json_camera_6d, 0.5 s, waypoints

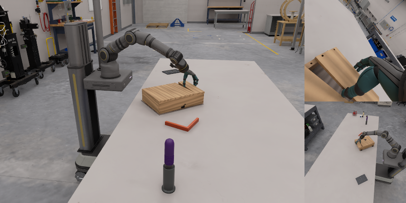R 239 -106 1537, 2 93 36, 92 -15 35, 63, tips 13 2 105, 18 78 105, 3 78 105. Base. Camera 607, -1 -92 -40
{"arm": {"position": [0.239, -0.106, 1.537], "rotation": [-0.384, -0.322, 0.865, 0.923, -0.153, 0.352], "gripper": 0.063, "thumb": [0.013, 0.002, 0.105], "index": [0.018, 0.078, 0.105], "middle": [0.003, 0.078, 0.105]}, "base": [0.000, 0.000, 0.000]}

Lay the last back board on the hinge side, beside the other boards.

{"arm": {"position": [0.236, -0.115, 1.540], "rotation": [-0.405, -0.262, 0.876, 0.903, 0.038, 0.428], "gripper": 0.066, "thumb": [0.012, 0.000, 0.104], "index": [0.018, 0.078, 0.105], "middle": [0.003, 0.077, 0.105]}, "base": [0.000, 0.000, 0.000]}
